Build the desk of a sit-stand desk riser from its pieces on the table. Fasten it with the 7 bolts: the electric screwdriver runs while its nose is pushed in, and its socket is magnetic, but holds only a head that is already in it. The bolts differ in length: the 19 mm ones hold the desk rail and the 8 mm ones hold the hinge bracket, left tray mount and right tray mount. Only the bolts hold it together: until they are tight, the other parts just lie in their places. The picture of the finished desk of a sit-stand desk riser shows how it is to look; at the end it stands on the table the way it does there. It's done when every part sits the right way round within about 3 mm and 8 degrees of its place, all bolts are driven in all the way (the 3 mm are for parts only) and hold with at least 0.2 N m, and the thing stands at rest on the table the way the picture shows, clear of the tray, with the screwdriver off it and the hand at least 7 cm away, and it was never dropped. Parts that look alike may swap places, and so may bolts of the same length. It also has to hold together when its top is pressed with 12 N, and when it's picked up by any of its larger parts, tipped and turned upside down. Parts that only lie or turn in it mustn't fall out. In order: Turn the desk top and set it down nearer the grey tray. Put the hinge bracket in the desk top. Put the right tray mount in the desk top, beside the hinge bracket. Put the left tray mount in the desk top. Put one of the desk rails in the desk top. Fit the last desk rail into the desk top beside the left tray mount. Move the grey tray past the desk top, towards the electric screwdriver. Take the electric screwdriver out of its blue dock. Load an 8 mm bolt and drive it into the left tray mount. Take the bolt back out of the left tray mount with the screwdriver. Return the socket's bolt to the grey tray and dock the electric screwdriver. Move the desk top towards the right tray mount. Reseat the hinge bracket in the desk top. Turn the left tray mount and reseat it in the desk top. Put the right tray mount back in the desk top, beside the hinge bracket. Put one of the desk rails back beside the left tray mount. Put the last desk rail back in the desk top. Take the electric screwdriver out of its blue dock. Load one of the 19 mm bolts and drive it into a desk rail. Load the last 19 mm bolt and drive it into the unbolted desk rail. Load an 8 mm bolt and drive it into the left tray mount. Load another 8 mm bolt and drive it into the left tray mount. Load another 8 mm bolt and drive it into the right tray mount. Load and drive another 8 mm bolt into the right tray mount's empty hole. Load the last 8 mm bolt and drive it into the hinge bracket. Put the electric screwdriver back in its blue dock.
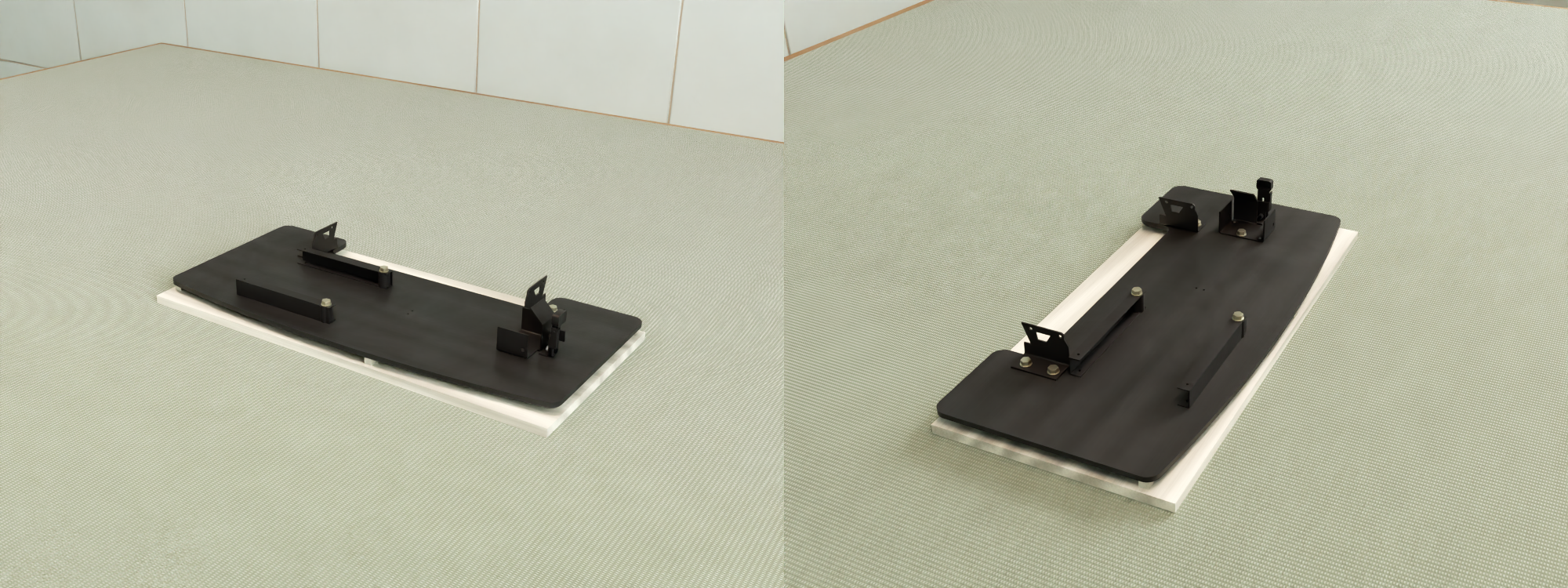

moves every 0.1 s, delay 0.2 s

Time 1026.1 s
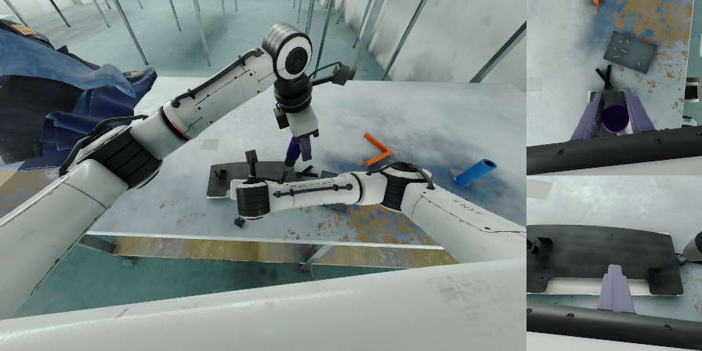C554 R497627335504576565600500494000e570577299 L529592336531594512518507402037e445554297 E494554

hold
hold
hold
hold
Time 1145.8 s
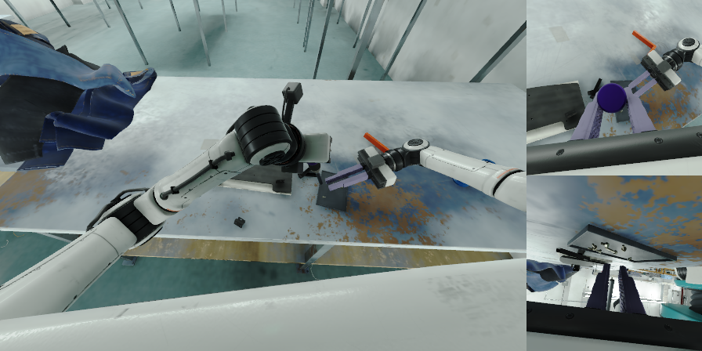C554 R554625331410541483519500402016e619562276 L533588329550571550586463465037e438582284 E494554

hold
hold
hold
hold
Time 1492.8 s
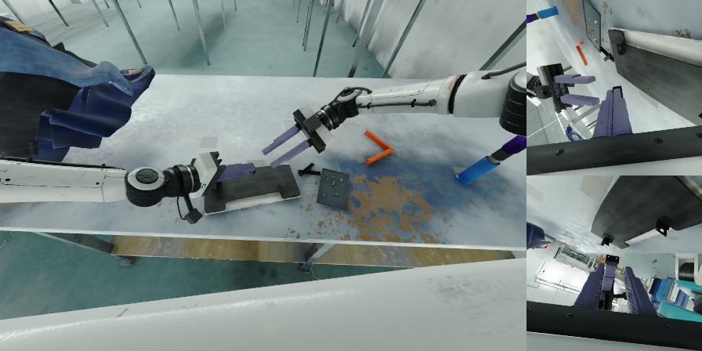C554 R505597336418545465549525417036e594532303 L492603333572545553448585498000e382536274 E494554

R510496502 L516489493519515508500
R503499501 L521492484518520509500
L522502466510526508500
L521511447500531508500
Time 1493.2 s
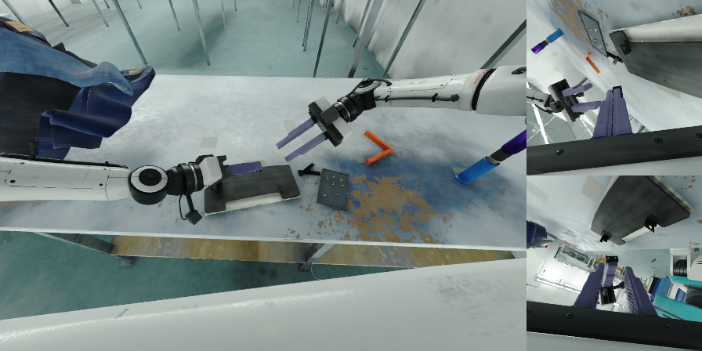C554 R513593337418545465549525417036e599530301 L498599330578540548442576529000e383536275 E494554

L514515435495533508500
L507513432496534508500
L500510445505533507500
L496507462514532505500
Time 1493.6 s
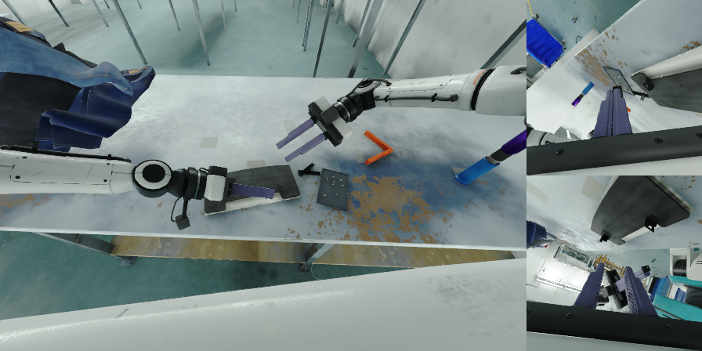C554 R513593337418545464550525417036e599530301 L505603310586548515452570553000e385535277 E494554

L495506478523530502500
L496504490530529499500
L496504495532529498500e503505501
Re500500501 L496504496531529498500
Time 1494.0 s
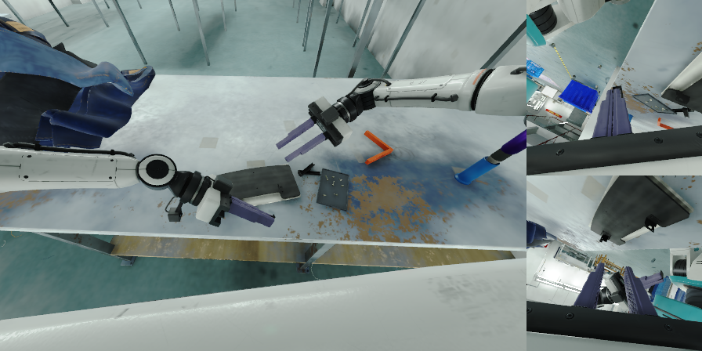C554 R513593337418545464550525417036e599530301 L504606292581556484484547587000e385537278 E494554

L495505497531530497500
L494506497531530497500
L493505499530530497500
L493505499529531497500
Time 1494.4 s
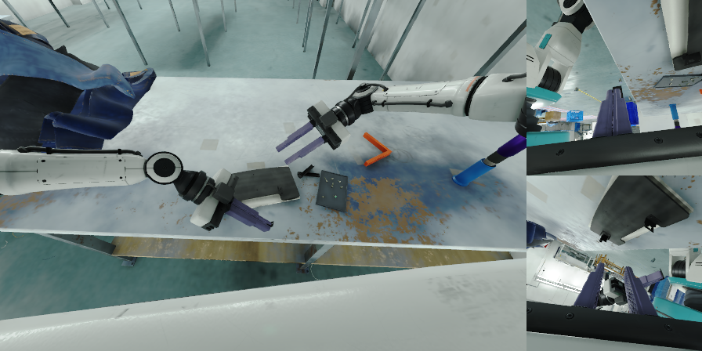C554 R513596337418545464550525417036e599532301 L502611290575562478529500596000e386543278 E494554

L493506500529531497500e504501503
L493506500528531496500
R500500500 L492505502527532496500
L491506503527533497500e504500504
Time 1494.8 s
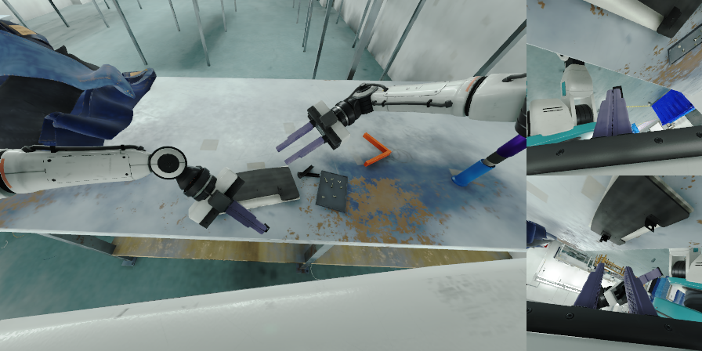C554 R513596337418545464550525417036e599533301 L499614290567570474566460563000e388546279 E494554

L491505504526533497500
L490505504525534497500
L490505505524534497500e505498505
L491505506523534497500
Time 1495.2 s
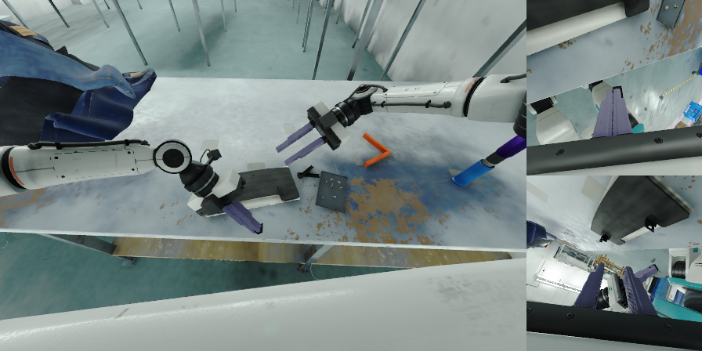C554 R513597337418545464550525417036e599533301 L495616291557577472581441504000e389546280 E494554

L490505507522535498500
L489504508522535498500
L488504509521535498500e505495504
L487504510520536499500
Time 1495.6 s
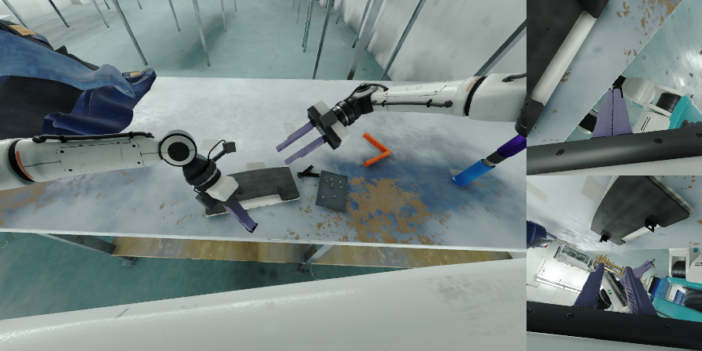C554 R513596337418545464550525417036e599532301 L491618294546585473564447444000e392546282 E494554

L487503511518536499500
L487502512517536499500
L487501513517536500500e505492505
L488501513516536501500
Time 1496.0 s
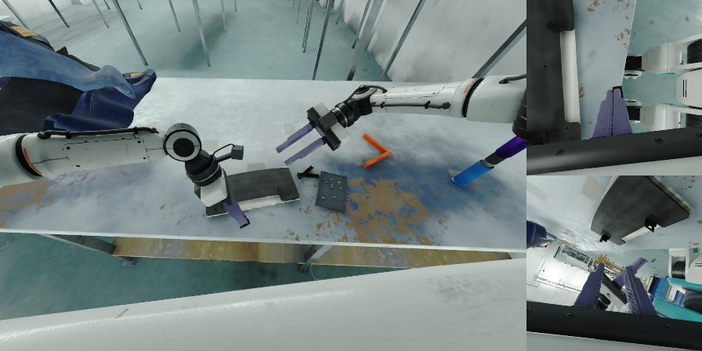C554 R513597337418545464550525417036e599533301 L485621297536590476526465410000e394545284 E494554

L488500514515537502500
L488498516514537502500
L487498516513537503500e505491504
Re501502500 L486498516512537504500
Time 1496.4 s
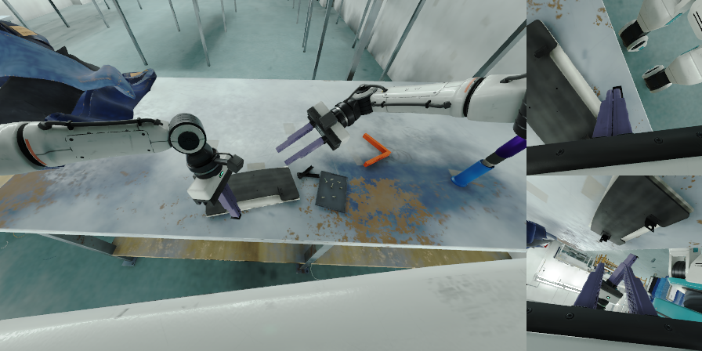C554 R513597337418545464550525417036e599533301 L479621304522596483466491406000e397542286 E494554

L486497516511536504500
L488497516509534504500
L489496514508530505500
L491495512507526505500
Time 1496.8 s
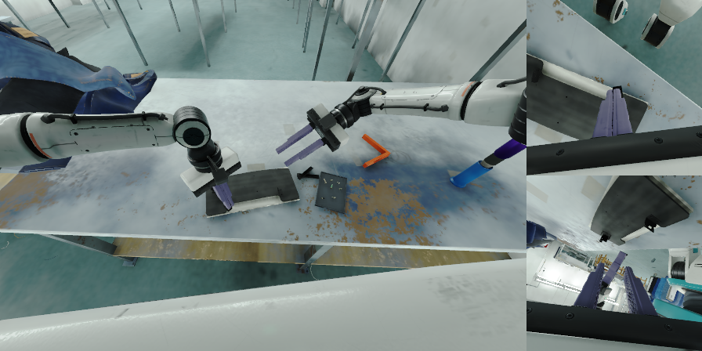C554 R513598337418545464550525417036e599535301 L473621312510599491421502438000e399540288 E494554

L493496509505521504500
L495498507503516503500
L496498506502511502500
L497499504501507502500e502495501
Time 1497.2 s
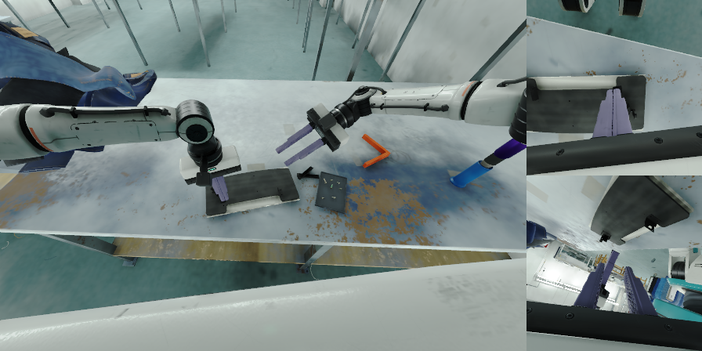C554 R513598337418545464550525417036e599534301 L469619317502600498404501471000e401537289 E494554

Re500500500 L499505501
L500511499e501503501
L500513499
L501508501
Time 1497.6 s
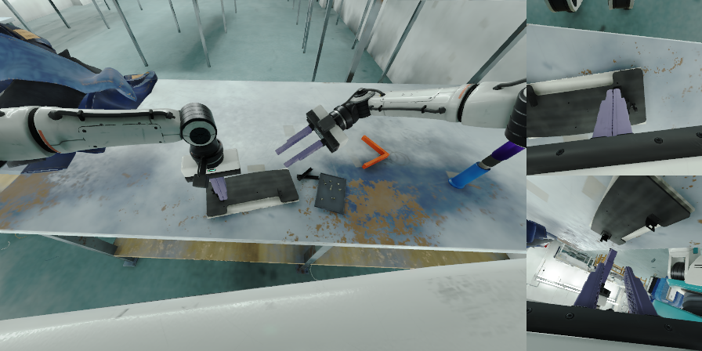C554 R513599337418545464550525417036e599535301 L469621318499600499402499480000e402537290 E494554

L501506500
hold
hold
hold
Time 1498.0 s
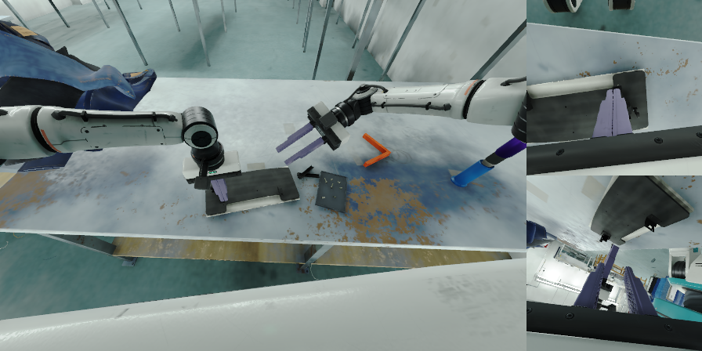C554 R513597337418545465550525417036e599534301 L469623318499600499402499480000e402537290 E494554

hold
hold
hold
hold
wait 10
